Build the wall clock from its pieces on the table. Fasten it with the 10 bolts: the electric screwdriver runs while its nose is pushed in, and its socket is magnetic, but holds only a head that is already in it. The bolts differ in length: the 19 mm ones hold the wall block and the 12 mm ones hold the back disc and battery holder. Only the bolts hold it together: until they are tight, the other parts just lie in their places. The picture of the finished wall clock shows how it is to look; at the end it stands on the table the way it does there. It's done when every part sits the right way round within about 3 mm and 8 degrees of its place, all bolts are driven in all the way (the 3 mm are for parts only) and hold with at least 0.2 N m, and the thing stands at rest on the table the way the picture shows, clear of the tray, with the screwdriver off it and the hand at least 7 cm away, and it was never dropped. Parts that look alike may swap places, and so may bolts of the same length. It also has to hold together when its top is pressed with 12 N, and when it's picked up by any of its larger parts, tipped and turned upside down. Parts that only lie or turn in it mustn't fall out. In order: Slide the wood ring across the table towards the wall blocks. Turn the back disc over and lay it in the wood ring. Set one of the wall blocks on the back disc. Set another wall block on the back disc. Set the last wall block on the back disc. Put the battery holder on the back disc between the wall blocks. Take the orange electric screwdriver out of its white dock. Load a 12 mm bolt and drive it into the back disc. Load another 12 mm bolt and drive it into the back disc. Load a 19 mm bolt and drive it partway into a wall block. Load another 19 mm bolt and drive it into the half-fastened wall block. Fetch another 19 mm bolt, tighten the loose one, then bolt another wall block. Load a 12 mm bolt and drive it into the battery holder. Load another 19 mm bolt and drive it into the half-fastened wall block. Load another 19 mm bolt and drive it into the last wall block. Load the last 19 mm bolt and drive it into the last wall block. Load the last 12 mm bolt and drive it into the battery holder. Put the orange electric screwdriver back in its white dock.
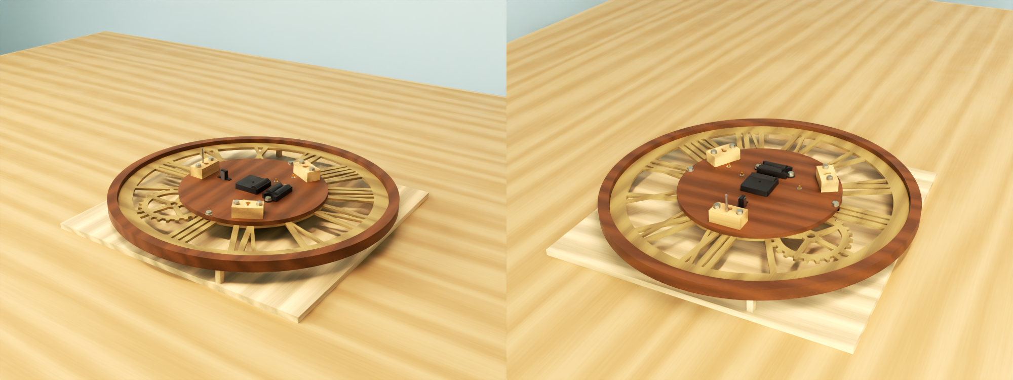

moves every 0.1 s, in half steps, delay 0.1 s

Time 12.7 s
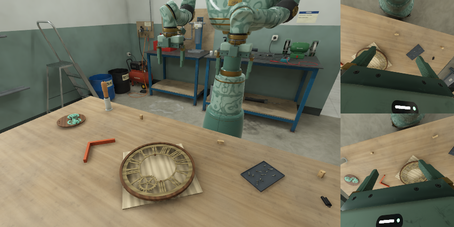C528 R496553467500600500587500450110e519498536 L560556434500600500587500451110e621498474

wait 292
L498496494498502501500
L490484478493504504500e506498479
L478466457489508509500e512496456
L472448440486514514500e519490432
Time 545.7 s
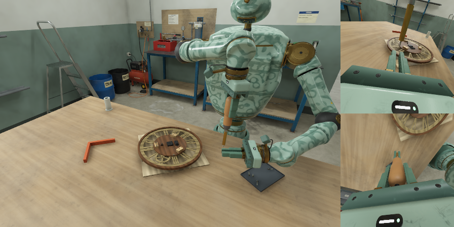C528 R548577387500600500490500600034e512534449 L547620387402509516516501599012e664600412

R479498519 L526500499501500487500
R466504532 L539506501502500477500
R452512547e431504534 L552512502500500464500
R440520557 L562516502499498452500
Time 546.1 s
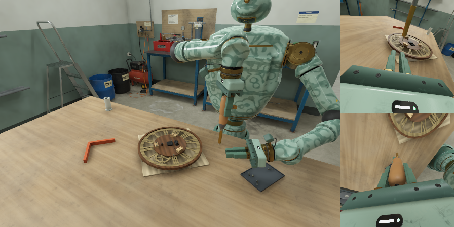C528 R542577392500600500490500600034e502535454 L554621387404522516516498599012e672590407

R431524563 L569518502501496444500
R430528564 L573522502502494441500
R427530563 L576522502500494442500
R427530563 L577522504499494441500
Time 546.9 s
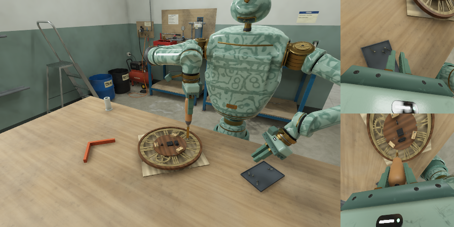C528 R514590417500600500491500600034e475543478 L583629387446584508500491600012e680561396

R451526542 L574516503496490443500
R467524529 L568516501495492446500e467478479
R482518517 L554516498494494456500
R494510506 L537516497495494467500
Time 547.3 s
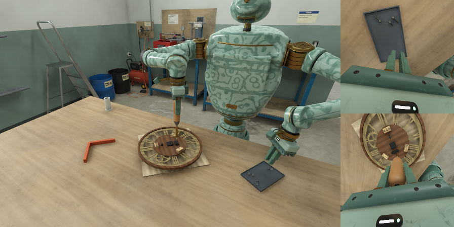C528 R503596426500600500490500600034e468548489 L599633387483599502490497599012e676556392

R499504503 L522514500497496481500
L510510501499500491500
L504506502
L499502503501500497500
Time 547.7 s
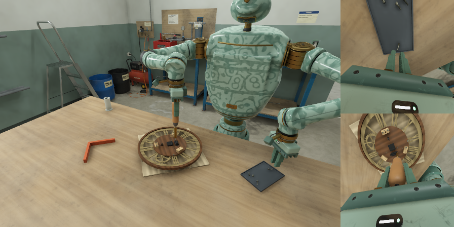C528 R502598426500600500490500600034e468549490 L604636387499600499487501599012e673556390

R500496500
hold
hold
hold
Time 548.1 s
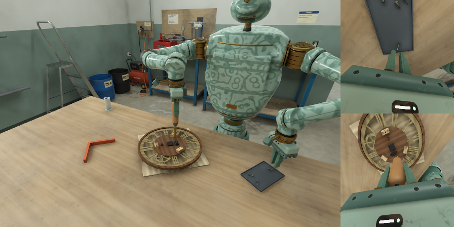C528 R502598426500600500491500600034e468549490 L604636387500600499487501599012e672556390

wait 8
R501500502
R501502502
R501504502
R502506503
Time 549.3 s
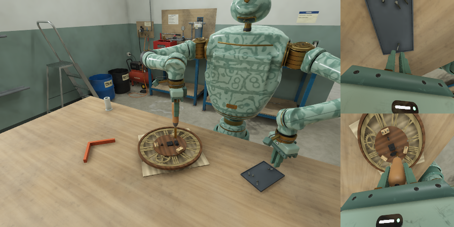C528 R502598426500600500490500600034e468549490 L604636387500600499487501599012e672556390

R502506503
R501504502
R500502500
R500502500
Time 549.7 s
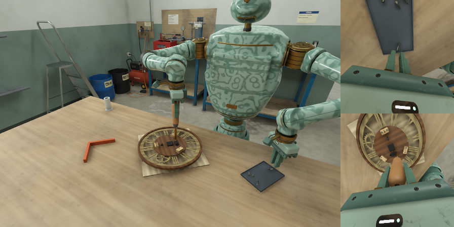C528 R502600427500600500490500600034e468551490 L604636387500600499487501599012e672556390

R501504502
R501504502
hold
hold
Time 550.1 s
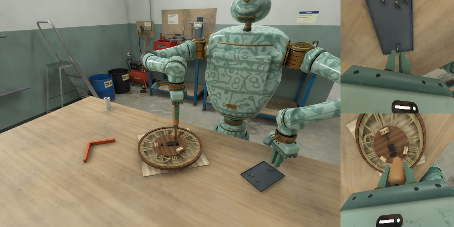C528 R502601427500600500490500600034e468551491 L604636387500600499487501599012e672556390

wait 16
R501500502
R501504502
R500504500
R500504500
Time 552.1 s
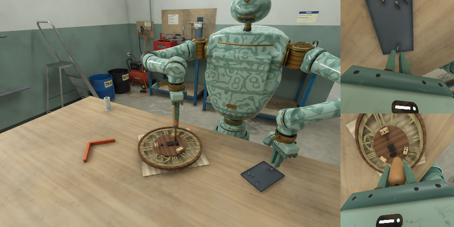C528 R502602427500600500491500600034e468552491 L604636387500600499487501599012e672556390

R500506500
hold
hold
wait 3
R501506502
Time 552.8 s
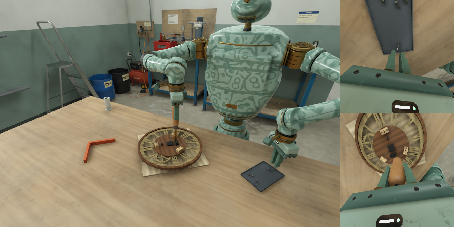C528 R502602427500600500491500600034e468552490 L604636387500600499487501599012e672556390

hold
hold
R500506500
hold
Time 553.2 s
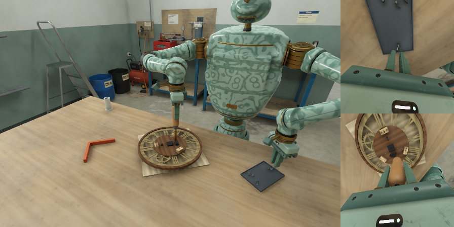C528 R502602427500600500491500600034e468552490 L604636387500600499487501599012e672556390

hold
hold
R499506503
hold
